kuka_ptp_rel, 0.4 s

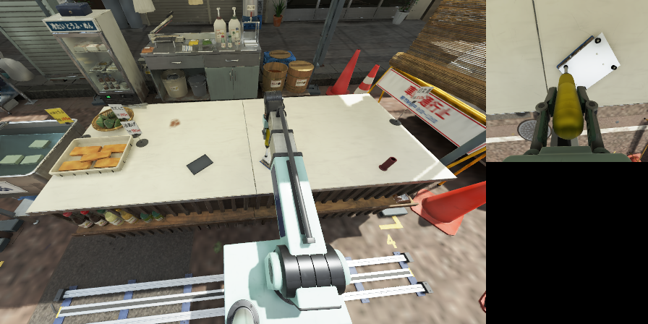R joints 3 99 83 83 -3 -97 -3, 676 -42 226, 3 -6 -100, -1 -100 6, 35. Torso joints 630. Base. Head -5 52. Camera 30 163 852, 61 -6 -79, -9 -100 0

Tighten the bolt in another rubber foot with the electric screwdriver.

GRIP(0.0)
